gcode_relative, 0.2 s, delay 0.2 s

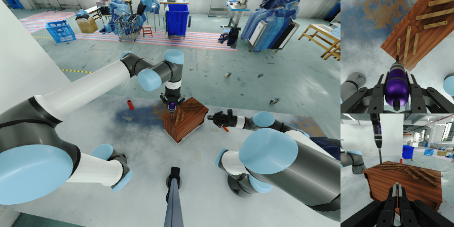R 387 -196 231, 17 97 -15, 98 -18 0, 2. L 342 63 361, -1 1 -100, 0 -100 -1, 36. Camera -87 11 856, 60 9 -80, 15 -99 0

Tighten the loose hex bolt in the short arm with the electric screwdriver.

T1 G91 G1 X0.0 Y0.0 Z0.0 A0.0 B0.0 C0.0 S1.4
T2 G91 G1 X0.7 Y0.1 Z2.4 A0.0 B0.0 C0.0 S25.7
